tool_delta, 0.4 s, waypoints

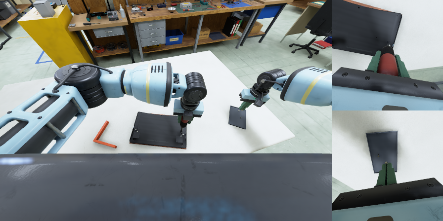R 441 520 370, -1 100 -1, -98 0 21, 2. L 85 454 250, 0 100 -2, 99 0 -11, 36. Base. Head 0 56. Camera 1364, 0 83 56, 100 0 0

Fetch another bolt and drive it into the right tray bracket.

R522571502492517513498 L500500504499500500464 B500500500
